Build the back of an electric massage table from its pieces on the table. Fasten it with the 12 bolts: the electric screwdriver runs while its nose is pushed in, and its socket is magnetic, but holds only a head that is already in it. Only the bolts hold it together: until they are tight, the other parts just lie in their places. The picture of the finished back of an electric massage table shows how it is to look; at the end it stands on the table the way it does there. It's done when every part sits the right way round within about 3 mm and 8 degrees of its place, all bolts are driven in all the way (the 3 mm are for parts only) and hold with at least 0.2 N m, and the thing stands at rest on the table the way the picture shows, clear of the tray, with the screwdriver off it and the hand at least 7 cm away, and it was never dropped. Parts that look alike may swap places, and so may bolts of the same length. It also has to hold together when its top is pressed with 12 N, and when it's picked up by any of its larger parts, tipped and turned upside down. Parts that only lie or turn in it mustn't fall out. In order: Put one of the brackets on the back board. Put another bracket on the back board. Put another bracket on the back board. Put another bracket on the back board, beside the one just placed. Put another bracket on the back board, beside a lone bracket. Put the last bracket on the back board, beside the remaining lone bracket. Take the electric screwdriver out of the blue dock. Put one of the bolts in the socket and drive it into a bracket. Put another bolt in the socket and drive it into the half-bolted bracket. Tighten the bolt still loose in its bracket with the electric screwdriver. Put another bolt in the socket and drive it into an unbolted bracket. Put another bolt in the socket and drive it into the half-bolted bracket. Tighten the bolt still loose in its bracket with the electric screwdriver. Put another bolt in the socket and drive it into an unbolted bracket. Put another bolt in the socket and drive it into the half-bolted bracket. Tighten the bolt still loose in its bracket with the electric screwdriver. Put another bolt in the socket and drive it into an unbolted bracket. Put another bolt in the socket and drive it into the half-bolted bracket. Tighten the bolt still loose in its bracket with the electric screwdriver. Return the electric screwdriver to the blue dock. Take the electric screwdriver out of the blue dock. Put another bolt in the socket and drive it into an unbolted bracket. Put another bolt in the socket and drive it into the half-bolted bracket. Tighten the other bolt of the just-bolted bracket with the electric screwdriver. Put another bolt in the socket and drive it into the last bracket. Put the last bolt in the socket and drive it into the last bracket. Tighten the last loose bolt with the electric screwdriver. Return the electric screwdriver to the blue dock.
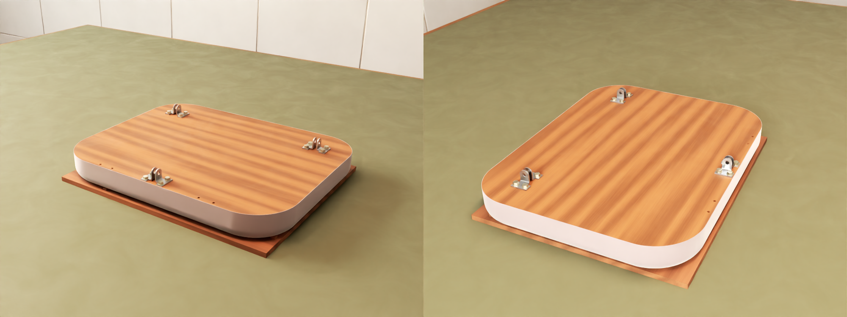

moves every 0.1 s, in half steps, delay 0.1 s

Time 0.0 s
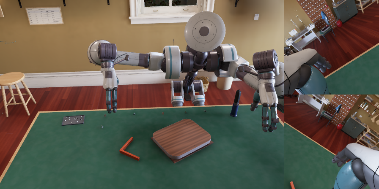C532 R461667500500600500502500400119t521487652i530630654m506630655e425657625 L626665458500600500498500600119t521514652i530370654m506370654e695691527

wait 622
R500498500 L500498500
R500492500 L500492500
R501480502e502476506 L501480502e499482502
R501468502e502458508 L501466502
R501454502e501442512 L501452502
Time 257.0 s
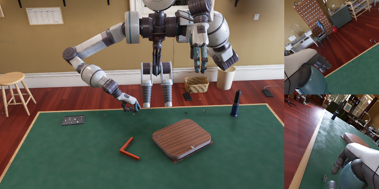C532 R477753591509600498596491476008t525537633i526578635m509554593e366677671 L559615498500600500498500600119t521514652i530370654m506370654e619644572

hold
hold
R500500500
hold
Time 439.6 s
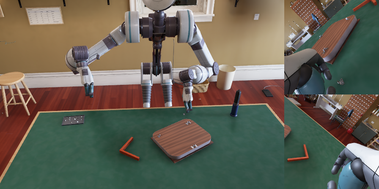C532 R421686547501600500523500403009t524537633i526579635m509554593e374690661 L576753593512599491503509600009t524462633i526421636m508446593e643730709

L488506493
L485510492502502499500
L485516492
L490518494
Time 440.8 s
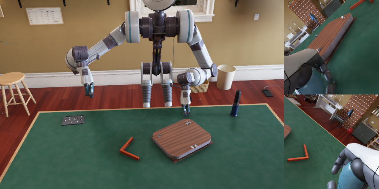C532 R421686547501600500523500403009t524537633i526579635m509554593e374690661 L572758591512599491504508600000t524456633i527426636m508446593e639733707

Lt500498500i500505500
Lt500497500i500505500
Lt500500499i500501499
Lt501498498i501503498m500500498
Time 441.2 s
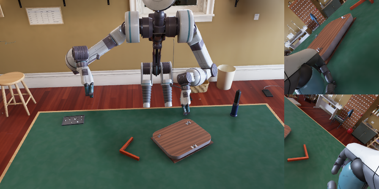C532 R421686547501600500523500403009t524537633i526579635m509554593e374690661 L572758591512599491504508600000t524455634i527430637m508446593e639733707

Lt501496498i501504497m500501496
Lt501496498
Li501505497m500500496
Lm500500496
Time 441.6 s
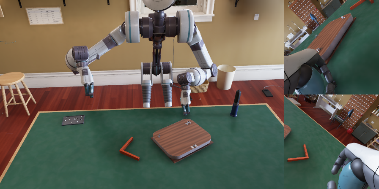C532 R421686547501600500523500403009t524537633i526579635m509554593e374690661 L572758591512599491504508600000t524455633i527430636m508446589e639733707

Lm500500496
Lm500500496
Lm500500496
L500498500m500500496
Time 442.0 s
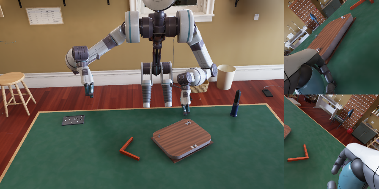C532 R421686547501600500523500403009t524537633i526579635m509554593e374690661 L572758591512599491504508600000t525455633i528430636m508446584e639733707

L500494500m500500496
L499490498500502500500m500499497
L497484497500506500500
L492478492500512500500m500498499
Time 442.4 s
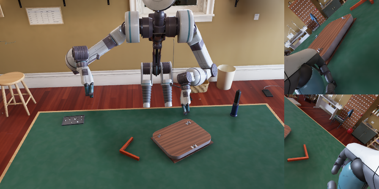C532 R421686547501600500523500403009t524537633i526579635m509554593e374690661 L572757591512599491504508600000t525455633i528430636m509446580e639733707

L486476487500520500500
L480476481500526500500
L473480476501534502500
L468482474501538502500
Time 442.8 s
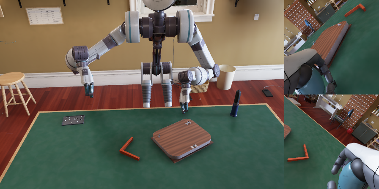C532 R421686547501600500523500403009t524537633i526579635m509554593e374690661 L569752588511599490517508598000t525455633i528430636m508444579e643731701

L466486474501540502500
L462488475501538502500
L458488476501538502500
L456488477501540502500
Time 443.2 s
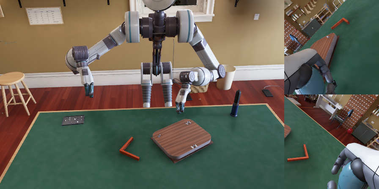C532 R421686547500600500523500403009t524537633i526579635m509554593e374690661 L562749583508599487542508590000t525455633i528431636m508444579e650728688

L456488477501540502500
L456490477501540502500
L457490479501540502500
L457492479501540502500
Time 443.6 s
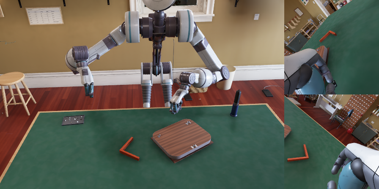C532 R421686547500600500523500403009t524537633i526579635m509554593e374690661 L553747578505599485566508575000t525455633i528431636m508444579e653725674

L456490477501538502500
L458490474501538502500
L459490472501540504500
L463492471502540501500
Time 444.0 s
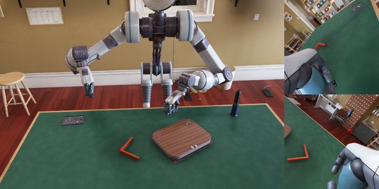C532 R421686547500600500523500403009t524537633i526579635m509554593e374690661 L544745574501599485583508555000t525455633i528431636m508444579e653722660

L467492470502540501500
L468492467501540502500
L472492464501538502500
L473492462501538502500
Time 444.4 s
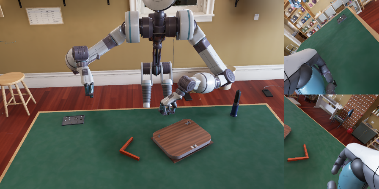C532 R421686547500600500523500403009t524537633i526579635m509554593e374690661 L536743568496599485595508529000t525455633i528431636m508444579e652718645

L475492461502540501500
L480492458502540501500
L483494455502538499500
L485494452500538500500
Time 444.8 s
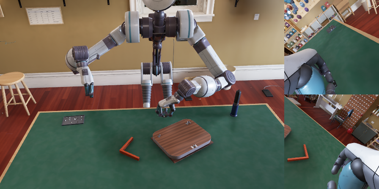C532 R421686547500600500523500403009t524537633i526579635m509554593e374690661 L531742560492599488600508502000t525455633i528431636m508444579e647714631

L487494452500538500500
L489494451500538500500
L491494451500538500500
L490494449502538499500
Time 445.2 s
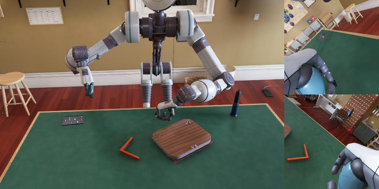C532 R421686547500600500523500403009t524537633i526579635m509554593e374690661 L528741550489599490596508475000t525455633i528431636m508444579e639710618

L490494449502538499500
L492494448500538500500
L492496448499538498500
L488498449499538498500
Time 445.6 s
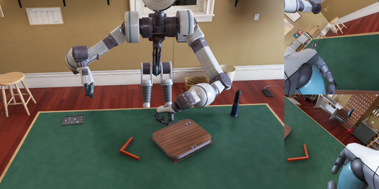C532 R421686547500600500523500403009t524537633i526579635m509554593e374690661 L526739539485599494584509447000t525455633i528431636m508444579e626704602

L486498450499538498500
L485498452499538498500
L483498455499538498500
L481502460499538498500
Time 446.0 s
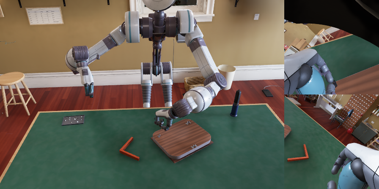C532 R421686547500600500523500403009t524537633i526579635m509554593e374690661 L523739529485599498566509426000t525455633i528431636m508444579e612697590

L482504465499534498500
L486506473499526498500
L491506482498516499500
L495506491498510499500
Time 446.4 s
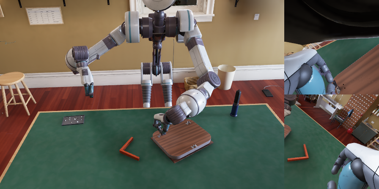C532 R421686547501600500523500403009t524537633i526579635m509554593e374690661 L520740522484599502548510413000t525455633i528431636m508444579e601691584

L497502497
hold
hold
hold
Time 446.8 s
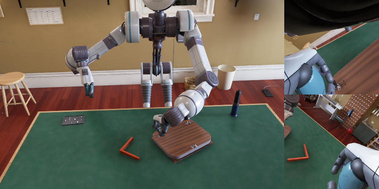C532 R421686547501600500523500403009t524537633i526579635m509554593e374690661 L519741521485599502546509411000t525455633i528431636m508444579e600690583

Le468538519
hold
hold
hold
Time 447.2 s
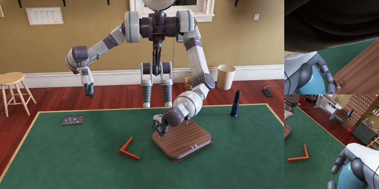C532 R421686547501600500523500403009t524537633i526579635m509554593e374690661 L519741522485599502546509412000t525455633i528431636m508444579e596695586

hold
hold
L500500500
hold
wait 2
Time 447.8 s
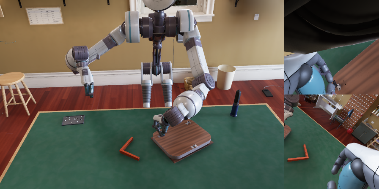C532 R421686547501600500523500403009t524537633i526579635m509554593e374690661 L520741521485599502546508412000t525455633i528431636m508444579e596695586

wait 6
L501500502
L503500503
L506500507
L509502512
L510506514
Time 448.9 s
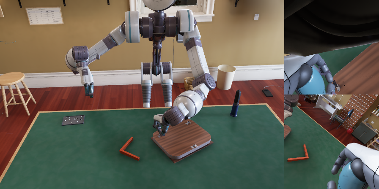C532 R421686547501600500523500403009t524537633i526579635m509554593e374690661 L520741523485599502546508412000t525455633i528431636m508444579e597696587

L510510514
L509512512
L507516509
L503518503
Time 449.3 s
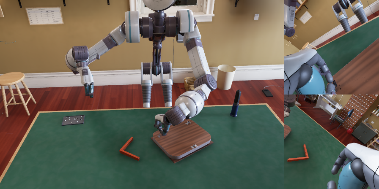C532 R421686547501600500523500403009t524537633i526579635m509554593e374690661 L522743525485599501546508412000t525455633i528431636m508444579e600698589

L501520502
L500518500
L500514500
L500510500
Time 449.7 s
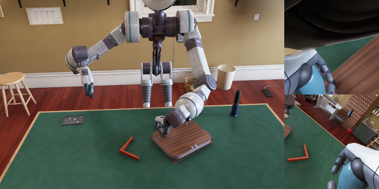C532 R421686547501600500523500403009t524537633i526579635m509554593e374690661 L523747525485599502546508412000t525455633i528431636m508444579e600699589

L498508501
L498506501
hold
Lt500498499i500502499
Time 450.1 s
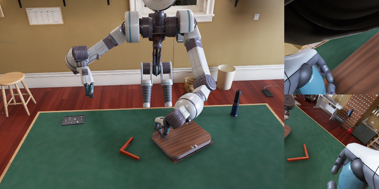C532 R421686547501600500523500403009t524537633i526579635m509554593e374690661 L522748525485599502546508412000t525455633i528431636m508444579e599699589

Lt500501500i500501500
Li500499500
Lt500501500
Lt500501500i500498500
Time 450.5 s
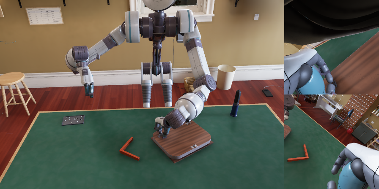C532 R421686547501600500523500403009t524537633i526579635m509554593e374690661 L522748525485599502546508412000t525456633i527430636m508444579e599700589

Lt500504500i499495500m500501505
Lt500507500i499492500m500502509
Lt500505500m500502509
Lm500500507
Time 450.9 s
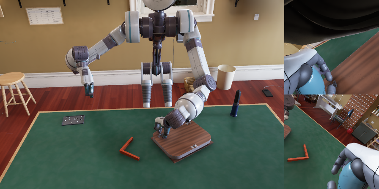C532 R421686547501600500523500403009t524537633i526579635m509554593e374690661 L522748525485599502546508412007t524462633i527423636m508446587e599700589

Lm500500505
Lm500500504
hold
hold
hold
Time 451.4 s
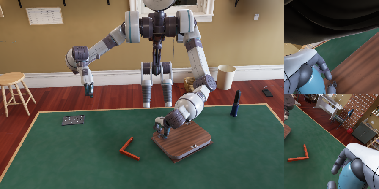C532 R421686547501600500523500403009t524537633i526579635m509554593e374690661 L522748525485599502546508412008t524462633i526422636m508446592e599700589

L500498500
L500492500
L499484498
L496478493
L492474488
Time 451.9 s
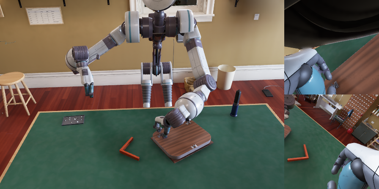C532 R421686547501600500523500403009t524537633i526579635m509554593e374690661 L522746525485599502546508412008t524462633i526422636m508446593e599699589

L488472485
L488478485
L490486486
L495494491
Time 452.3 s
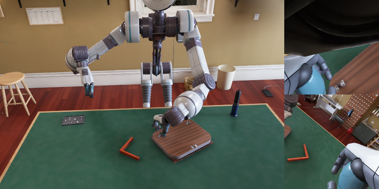C532 R421686547501600500523500403009t524537633i526579635m509554593e374690661 L520741522485599502546509412008t524462633i526422636m508446593e597696587

hold
L500500500
hold
hold
Le448542523
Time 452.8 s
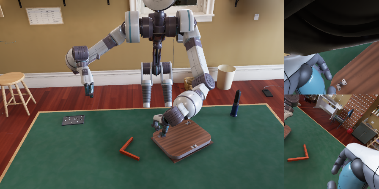C532 R421686547501600500523500403009t524537633i526579635m509554593e374690661 L520740522485599502546508412008t524462633i526422636m508446593e596695586

hold
hold
L501498498
hold
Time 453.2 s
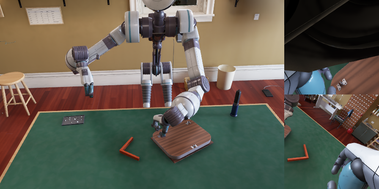C532 R421686547501600500523500403009t524537633i526579635m509554593e374690661 L519740521485599502546509412008t524462633i526422636m508446593e589700589

hold
hold
hold
hold
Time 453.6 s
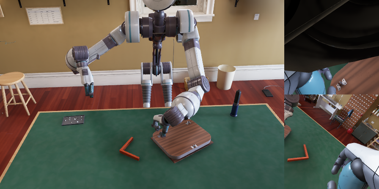C532 R421686547501600500523500403009t524537633i526579635m509554593e374690661 L520741521485599502546508412008t524462633i526422636m508446593e589700589

hold
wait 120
L505498503500498500500
L512490507499492498500e526506505
L527482515499482498500e558510513
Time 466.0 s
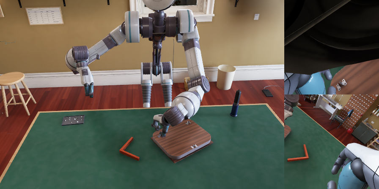C532 R421686547501600500523500403009t524537633i526579635m509554593e374690661 L520740522485599501547508412008t524462633i526422636m508446593e590701589

L544472525500470500500e593510522
L562466537502460499500e626506536
L574464550502452499500e645506552
L580464559502446499500
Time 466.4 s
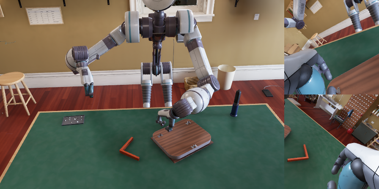C532 R421686547501600500523500403009t524537633i526579635m509554593e374690661 L532733529488599497569506428008t524462633i526422636m508446593e614702596

L580466565502444499500
L579468570502446501500
L578468572504446501500
L578468572504446501500
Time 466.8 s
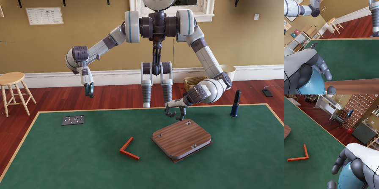C532 R421686547501600500523500403009t524537633i526579635m509554593e375690661 L546727540490599493589506455008t524462633i526422636m508446593e633707609

L575468571504446499500
L577468570502446499500
L579470568502446499500
L582472565504444499500
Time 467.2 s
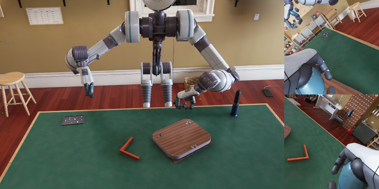C532 R421686547501600500523500403009t524537633i526579635m509554593e375690661 L564720556495600492600505497008t524462633i526422636m508446593e658708636

L583472560504444499500
L586472555504444501500
L588470550504446501500
L593468545504446499500
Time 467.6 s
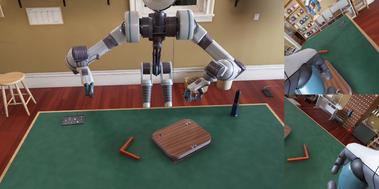C532 R421686547501600500523500403009t524537633i526579635m509554593e375690661 L581714568498600493593505537008t524462633i526422636m508446593e675700659

L595468536502446499500e563440603
L595472530502446499500
L596476525504446499500e536454594
L597476521504446499500
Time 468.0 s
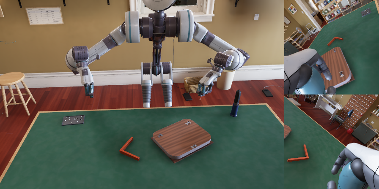C532 R421686547501600500523500403009t524537633i526579635m509554593e374690661 L599708574500600494575504566008t524462633i526422636m508446593e684691675

L601478520504446499500e504490584
L602478518504446499500
L604478517504446499500
L604478517504446499500
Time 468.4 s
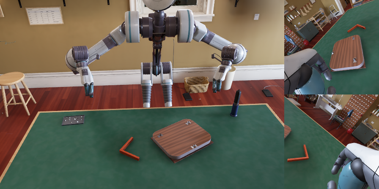C532 R421686547501600500523500403009t524537633i526579635m509554593e374690661 L622702578500600497541503591008t524462633i526422636m508446593e685688696

L605478519502446499500
L603480520502444499500
L601482522504444499500
L598484525504446499500
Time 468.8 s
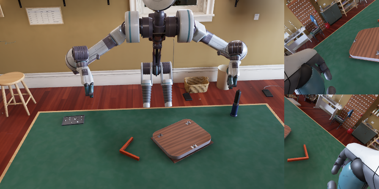C532 R421686547501600500523500403009t524537633i526579635m509554593e374690661 L640698582500600498508502600008t524462633i526422636m508446593e682692704

L588488526504452499500
L573494524504460499500
L550498517502472499500
L530500512501482498500
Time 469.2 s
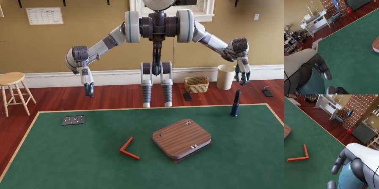C532 R421686547501600500523500403009t524537633i526579635m509554593e374690661 L657696587499600499477500597008t524462633i526422636m508446593e678696709

L514502506
hold
hold
hold
